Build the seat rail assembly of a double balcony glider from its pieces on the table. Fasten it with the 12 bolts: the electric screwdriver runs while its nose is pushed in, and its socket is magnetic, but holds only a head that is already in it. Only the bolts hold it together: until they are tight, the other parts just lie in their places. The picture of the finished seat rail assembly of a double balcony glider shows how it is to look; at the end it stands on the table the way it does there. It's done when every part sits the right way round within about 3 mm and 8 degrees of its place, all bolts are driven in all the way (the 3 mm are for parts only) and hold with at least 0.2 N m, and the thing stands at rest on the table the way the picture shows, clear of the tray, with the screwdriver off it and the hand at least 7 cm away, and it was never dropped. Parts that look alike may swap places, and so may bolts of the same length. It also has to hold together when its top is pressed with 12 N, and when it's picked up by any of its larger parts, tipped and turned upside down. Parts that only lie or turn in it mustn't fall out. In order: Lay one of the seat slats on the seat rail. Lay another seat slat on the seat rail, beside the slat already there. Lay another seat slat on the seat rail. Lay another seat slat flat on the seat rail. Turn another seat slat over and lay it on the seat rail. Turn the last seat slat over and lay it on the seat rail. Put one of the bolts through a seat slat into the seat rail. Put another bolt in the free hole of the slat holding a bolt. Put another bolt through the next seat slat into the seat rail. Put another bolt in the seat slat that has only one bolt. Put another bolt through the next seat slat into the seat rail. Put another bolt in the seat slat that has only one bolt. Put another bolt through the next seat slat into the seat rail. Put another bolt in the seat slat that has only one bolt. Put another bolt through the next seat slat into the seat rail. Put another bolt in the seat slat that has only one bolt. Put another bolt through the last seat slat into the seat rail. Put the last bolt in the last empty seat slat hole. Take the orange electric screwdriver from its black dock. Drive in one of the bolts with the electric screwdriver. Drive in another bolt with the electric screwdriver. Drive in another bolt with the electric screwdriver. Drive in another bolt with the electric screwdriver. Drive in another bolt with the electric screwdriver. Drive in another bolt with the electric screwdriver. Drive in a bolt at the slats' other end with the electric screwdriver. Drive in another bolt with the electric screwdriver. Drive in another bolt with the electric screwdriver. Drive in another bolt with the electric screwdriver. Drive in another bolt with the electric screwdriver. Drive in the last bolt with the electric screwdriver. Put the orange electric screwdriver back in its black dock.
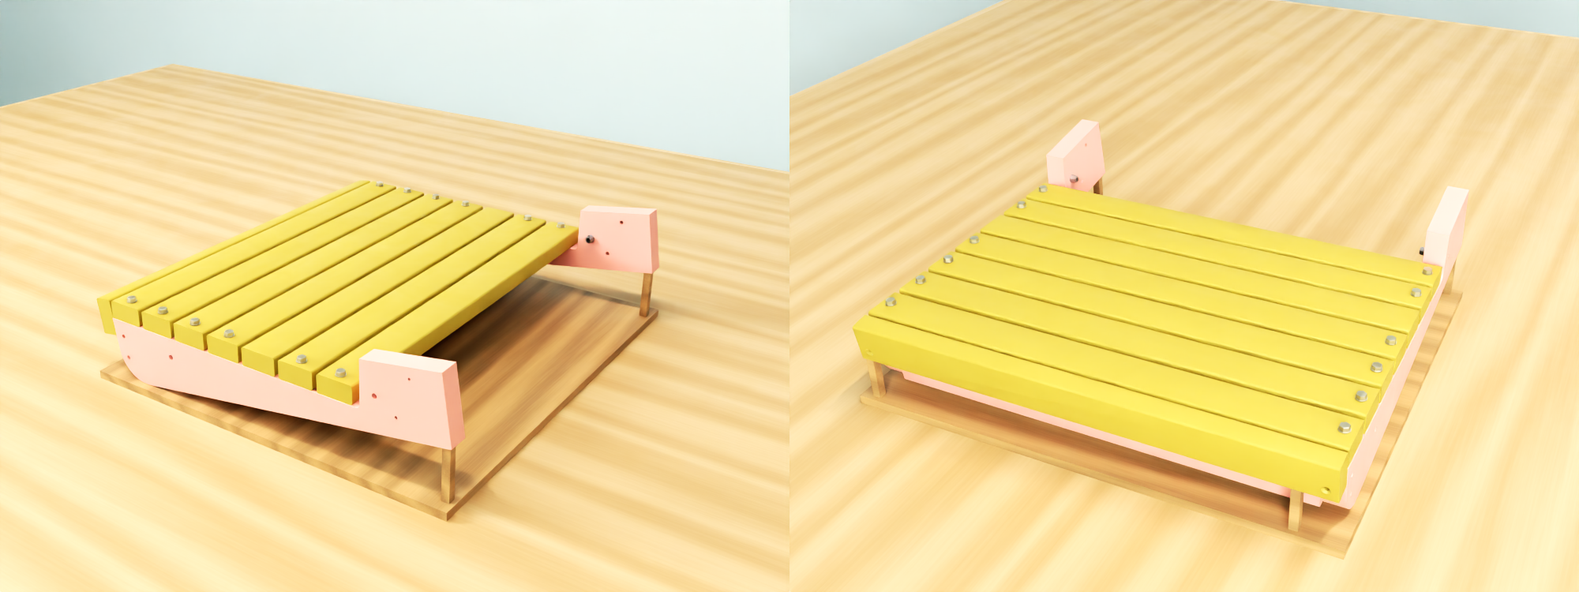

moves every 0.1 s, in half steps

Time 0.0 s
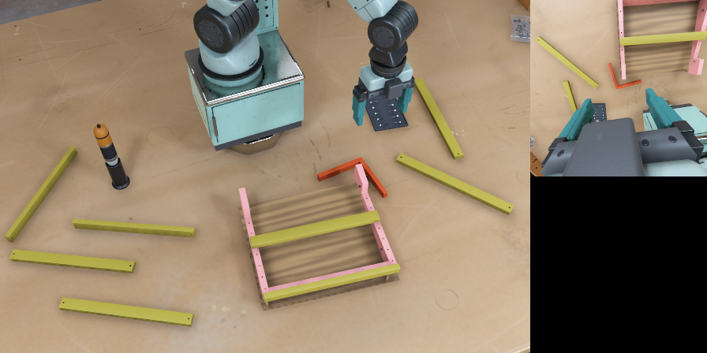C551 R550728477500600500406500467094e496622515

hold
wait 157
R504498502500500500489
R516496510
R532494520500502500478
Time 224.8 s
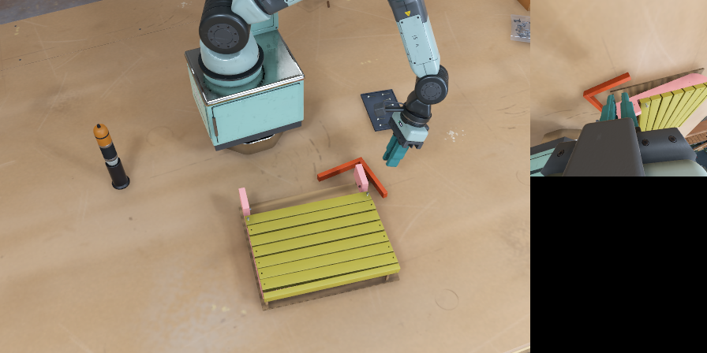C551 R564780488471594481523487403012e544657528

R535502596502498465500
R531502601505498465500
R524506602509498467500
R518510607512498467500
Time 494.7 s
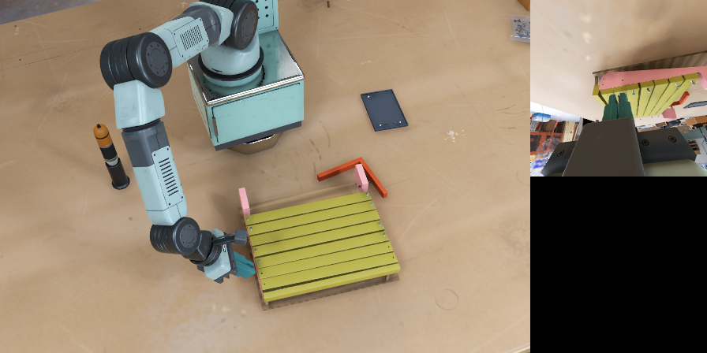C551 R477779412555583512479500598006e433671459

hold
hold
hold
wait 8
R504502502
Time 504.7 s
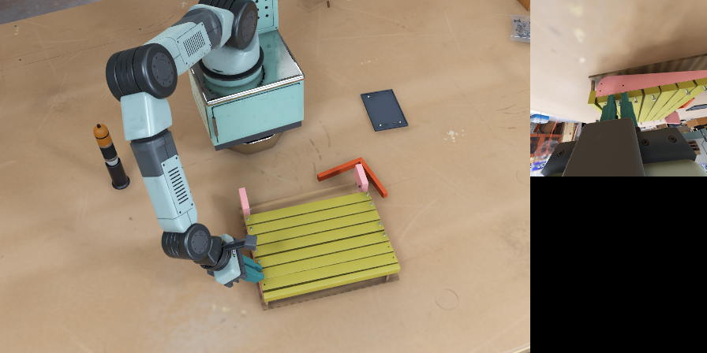C551 R482785413555583513478499598011e435674456

R492474499
R503468500497498500500
R521470503496494501500
R549472509492490499500
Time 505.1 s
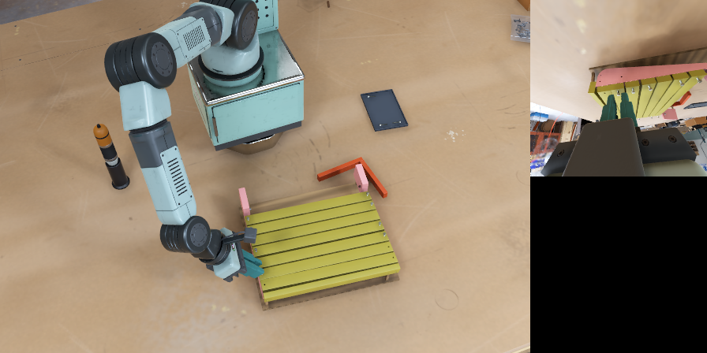C551 R483779413554583512476501597011e436670458

R572476518489486499500
R587484527487484497500
R595488533486482496500
R600494540486480496500
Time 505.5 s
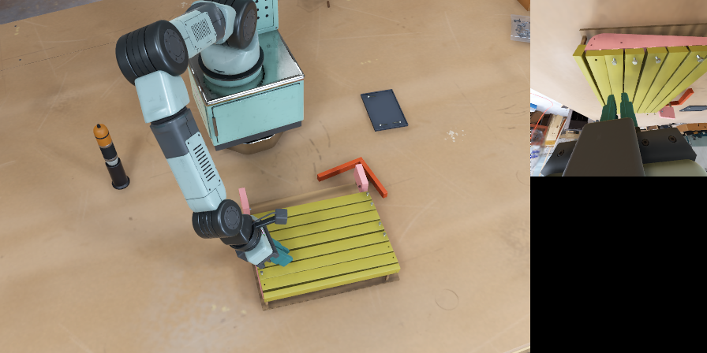C551 R500775419554583511466510593011e442665458

R600494542486478496500
R598494544486478496500
R592494543486476496500e536496494
R591494547482472497500
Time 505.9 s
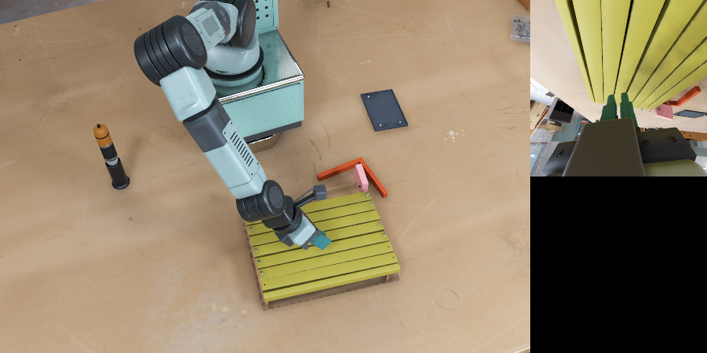C551 R521774428555583512451521585011e451663457

R586496551477470498500
R585498559473464499500
R578500563470460499500
R577498569466456500500
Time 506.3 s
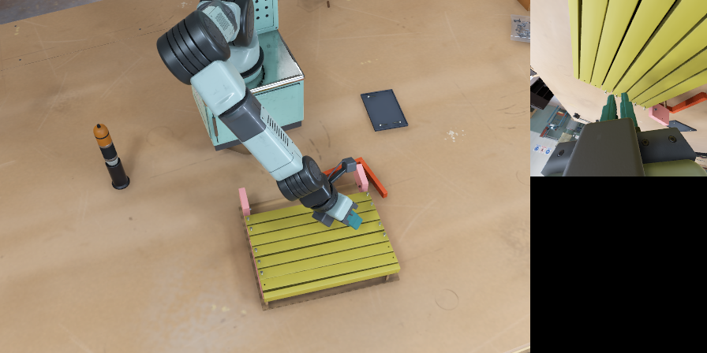C551 R539774440553584510432536564011e462661457

R577496571462454501500
R575494578459450500500
R565494579459450500500
R564496584460448502500
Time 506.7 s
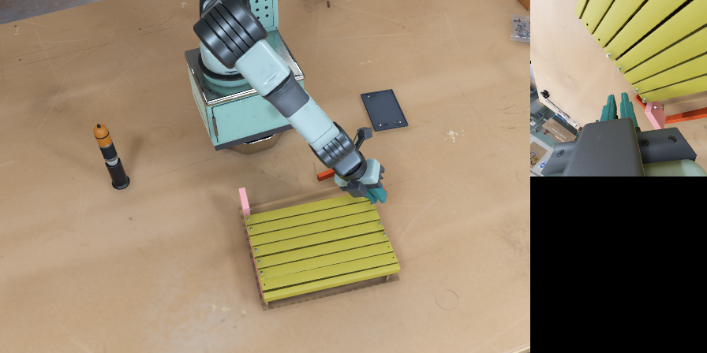C551 R554773456551586503416549523011e479655461

R563500583460448502500
R557502582460446502500
R549502581461448503500
R544502588461448503500
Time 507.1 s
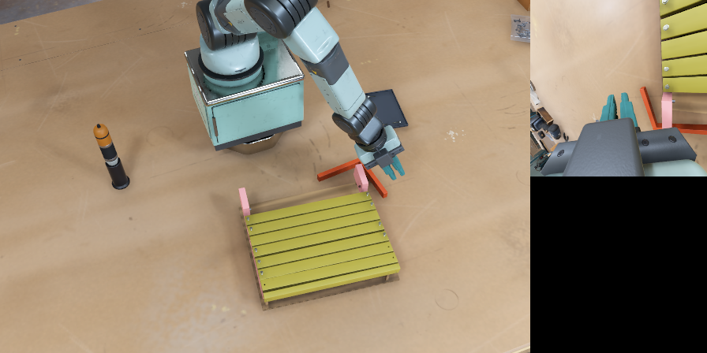C551 R566773474549587497415547475011e502649474

R541502593461446503500
R536502594463446505500
R533504597463444505500
R525502599463446505500
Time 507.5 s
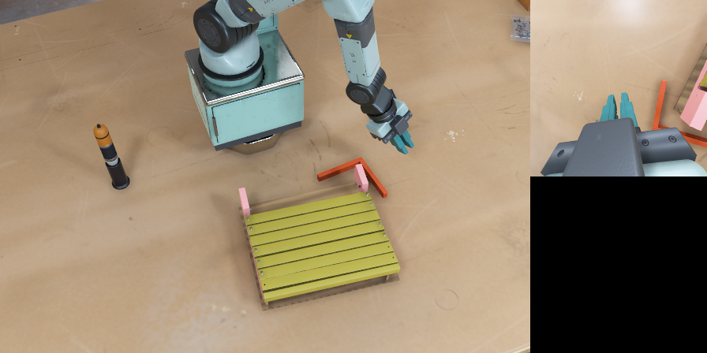C551 R574774494549587492434532432011e522645496

R518502604465446505500
R517506608468448505500e553498627
R514512608474454506500
R507514609481458508500
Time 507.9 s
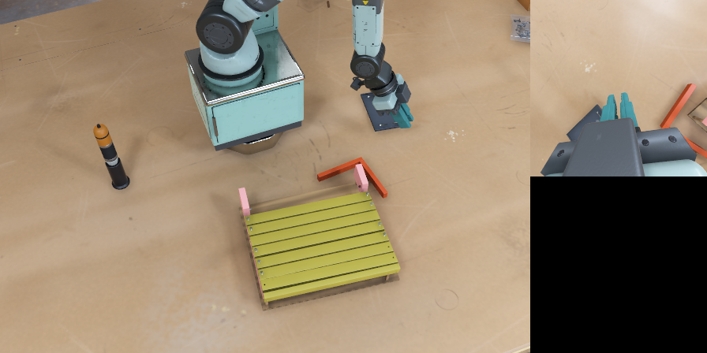C551 R577775517549587491463511408011e533644522

R499514609488462510500
R492518613492464512500
R489520610496470514500
R481520606500472516500
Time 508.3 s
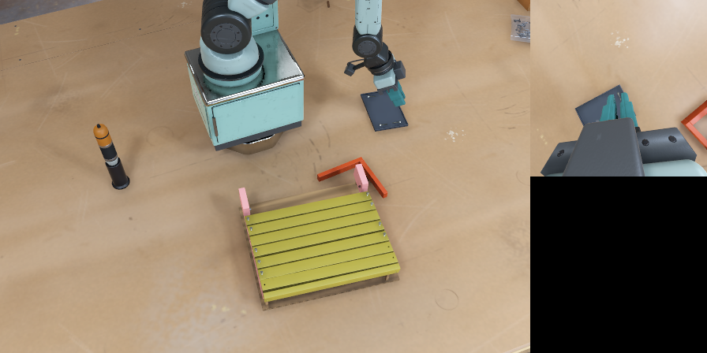C551 R576779540543590497488502401011e536646540

R476520600500472516500
R474524591498474517500
R474528578497478515500
R477530560499484511500
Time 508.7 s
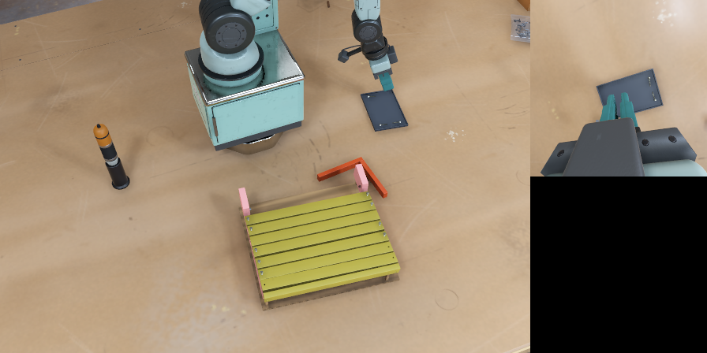C551 R571784559533594503507500400011e536648554

R482530544499486508500
R487526529498490507500
R493520516
R498512507500498503500
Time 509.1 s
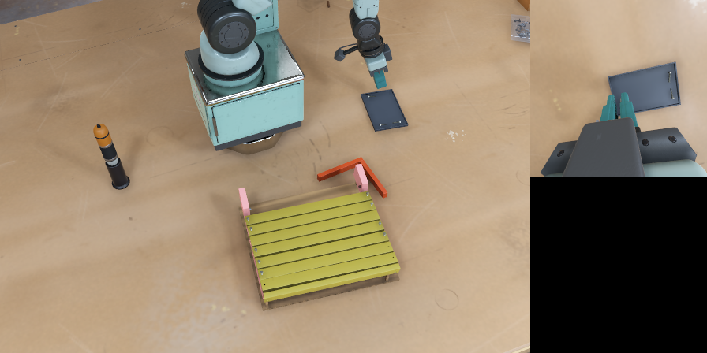C551 R568789566528596504514500401011e538653560

hold
hold
hold
hold
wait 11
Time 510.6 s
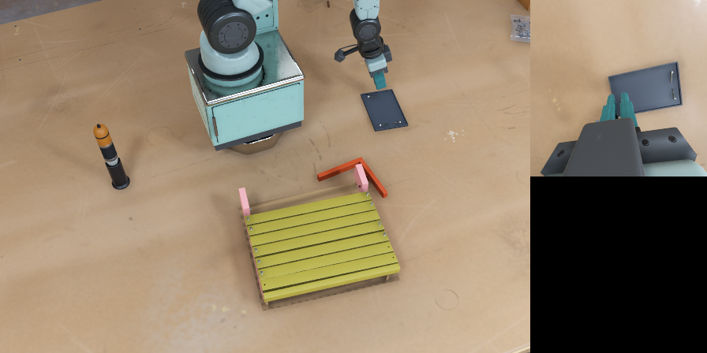C551 R568790566527596504514500401011e538653559

R498500501502500499500
R492506499501500492500
R483514498502500483500
R477522498503500479500
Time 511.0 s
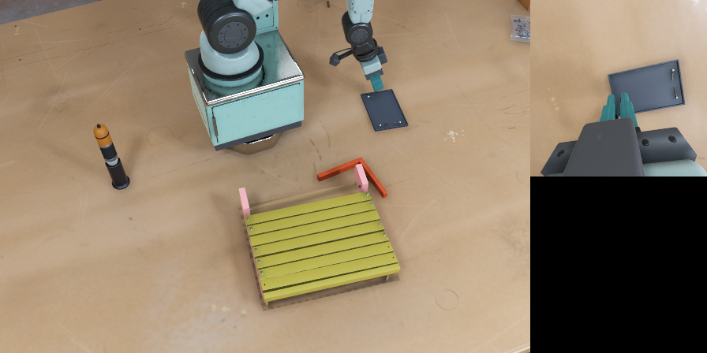C551 R566792566535594505514500401011e539655559

R476526496503498479500
R483526498503498485500
R492522499
R498512501
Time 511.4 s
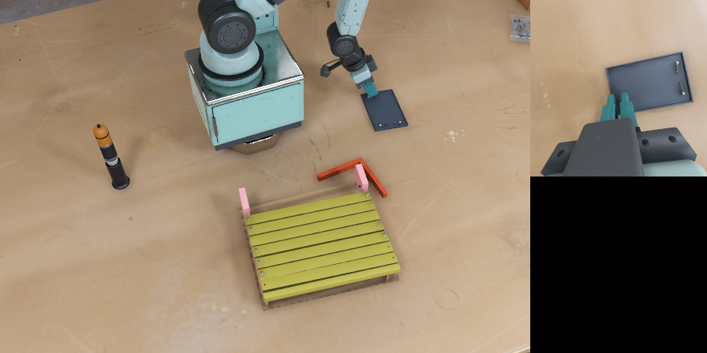C551 R563797566543590507515500401011e544662559

hold
R500500500
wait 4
R500502500
R500506500
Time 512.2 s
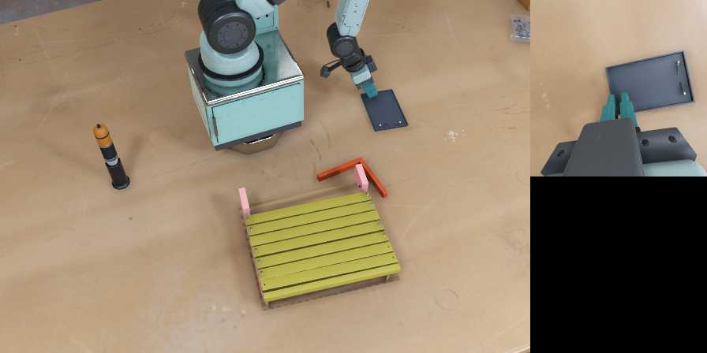C551 R563797566543590507515500401011e544663559

R500508500
hold
hold
R500500497
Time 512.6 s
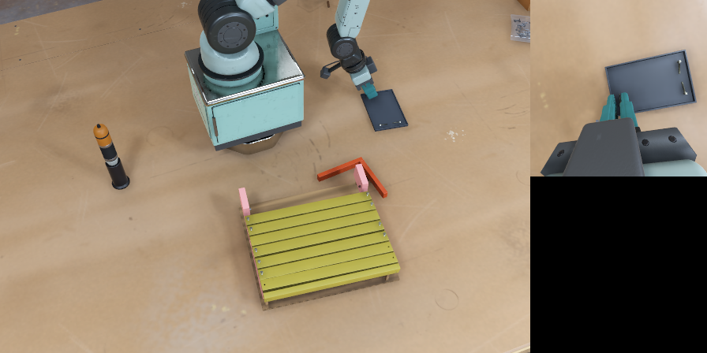C551 R563798566543590507515500401011e545664560

R501500494
R502500493
R502500493
hold
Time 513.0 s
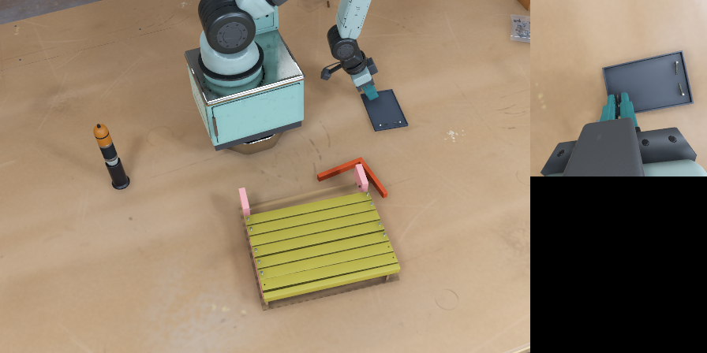C551 R563798564543590507515500401011e545664558

hold
R500504500
R500506500
R500506500
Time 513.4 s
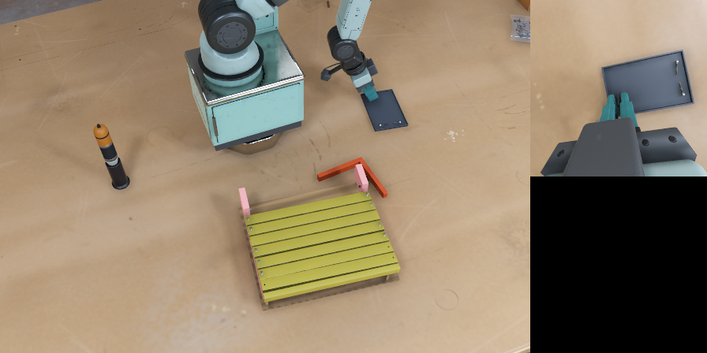C551 R563799564543590507515500401011e545664558

R500506500
R500506500
R500504500
R500500500
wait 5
R500500500500500500497
R500500500500500500506
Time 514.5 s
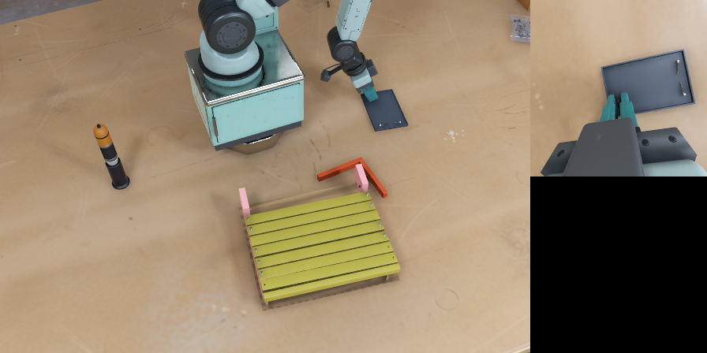C551 R563799564543590507515500401011e546665558

hold
hold
R500500500500500500497
hold
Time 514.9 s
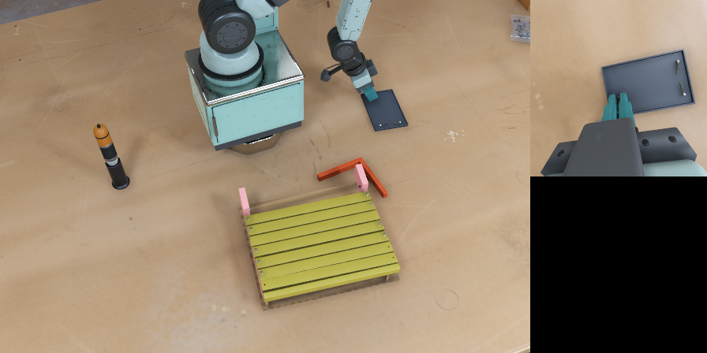C551 R563799564543590507515500401007e546665558

hold
hold
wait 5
Re506502485
R500496500
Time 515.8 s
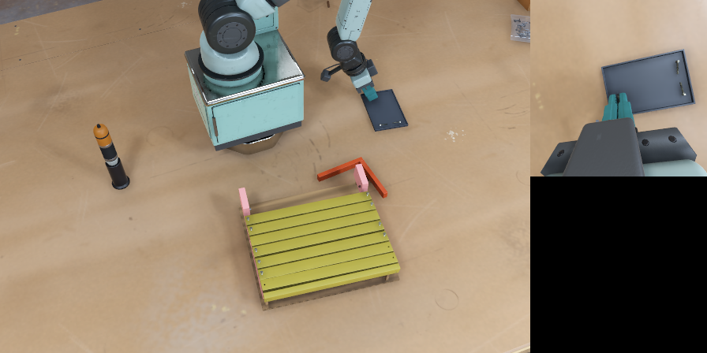C551 R563799564543590507515500401006e546665557

R500488497
R500484497500496500500
R503488495500490500500
R506494495500480500500
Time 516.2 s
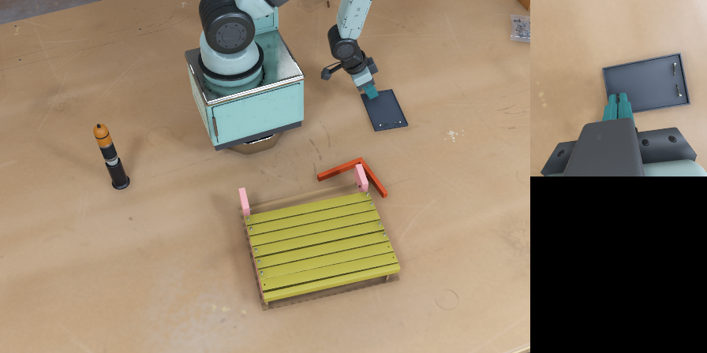C551 R563797564543590508518500402006e545663555

R506496495500470500500
R505500496500470500500
R503504497502480499500
R502506499502490499500
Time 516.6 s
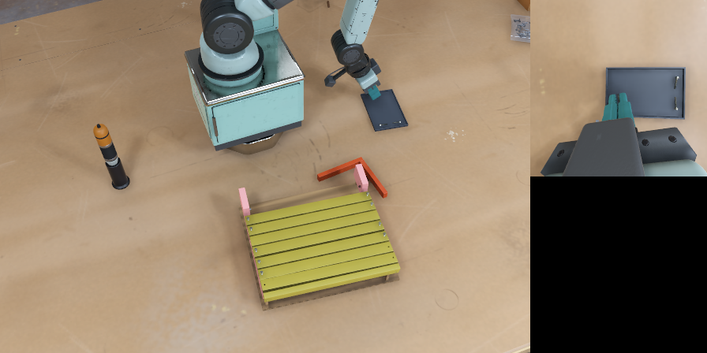C551 R564797563541590516536500407006e547663549

hold
hold
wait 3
R500502500
R498506501
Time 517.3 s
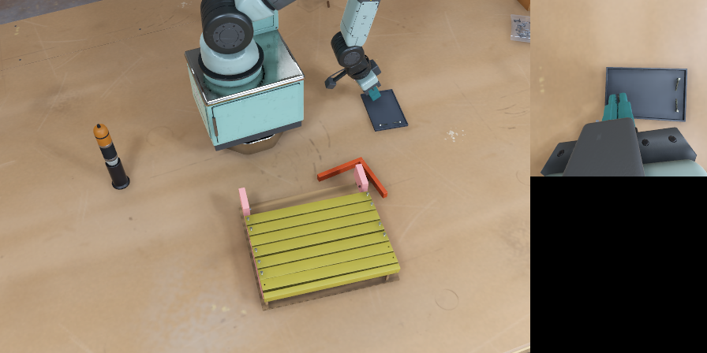C551 R564797563541590517538500407006e547663548

R498508501
R498510501
R500508500
hold
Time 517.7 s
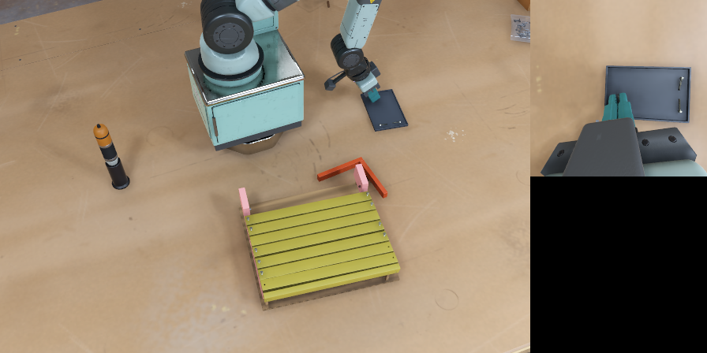C551 R564799563541590517538500407006e548665548

R500500500500500500506
hold
hold
hold
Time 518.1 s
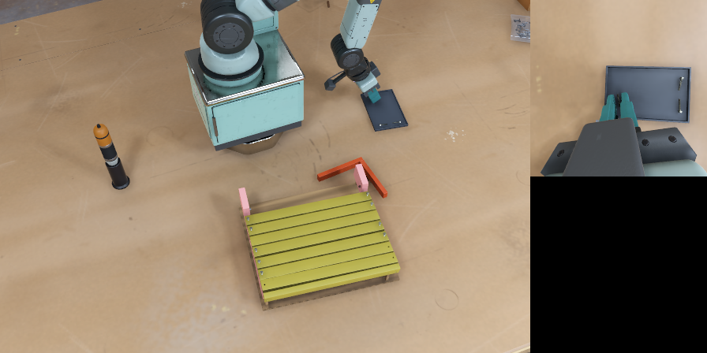C551 R564799563541590517538500407012e548665548

hold
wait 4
Re503500485
hold
hold
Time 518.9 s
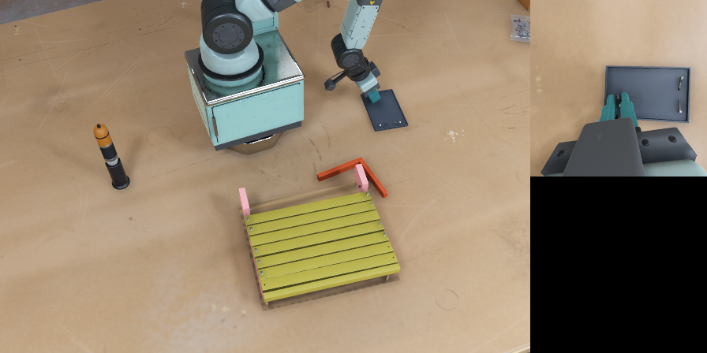C551 R564799563541590517538500407012e548665546

R501494502
R500484500
R498470501
R500454500498500501500
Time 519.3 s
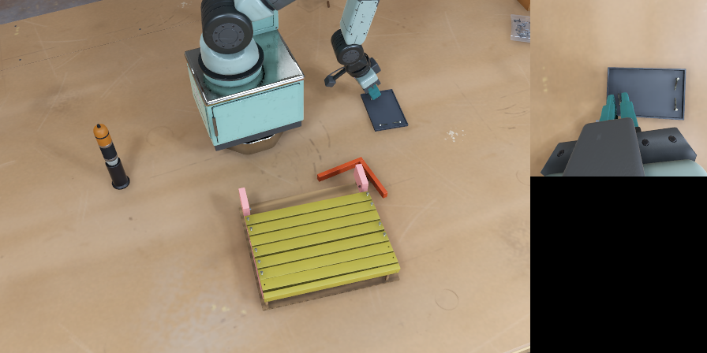C551 R564794563541590517538500407012e547662546

R507452502497500505500
R514460504495500512500
R519476508494500518500
R521496506494500521500
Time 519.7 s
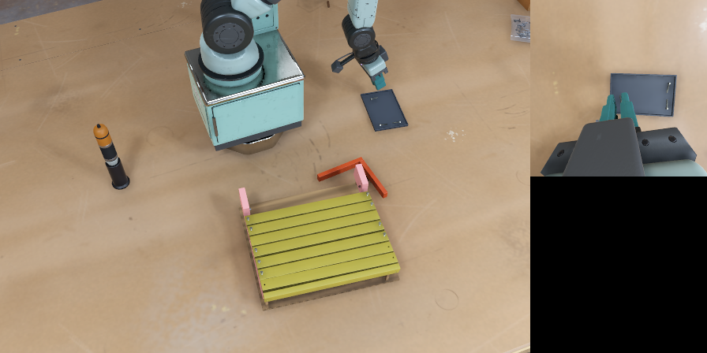C551 R567787564532594513538501407012e540652548

R518508506493500516500
R509514505495500509500
R504512502498500504500
hold
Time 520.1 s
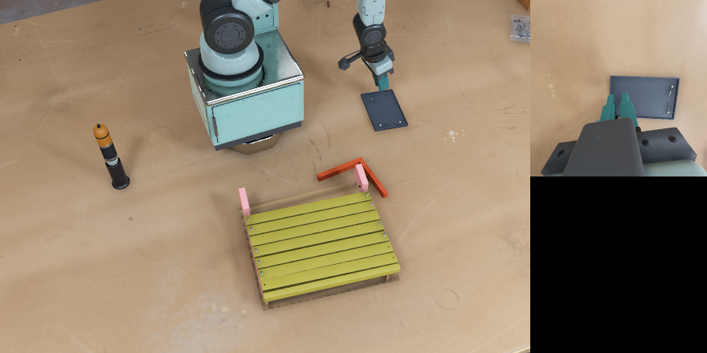C551 R569790565525596511538500407012e540653551

hold
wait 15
R497502500502500493500
R496504498505500488500
R492506496509500480500
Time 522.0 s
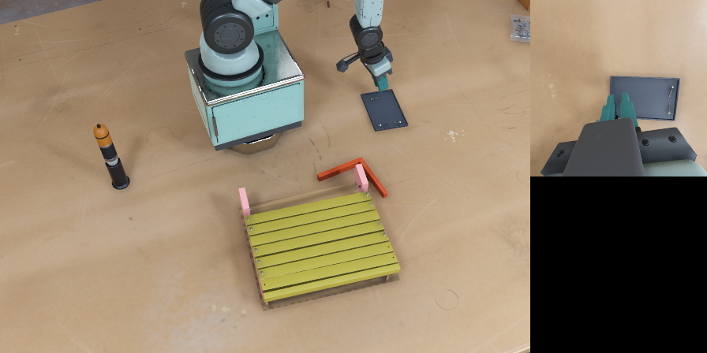C551 R569790565530595512538500407012e541654549

R492508496511500473500
R490508498511498470500
R490506498513498469500
R489504496513500469500
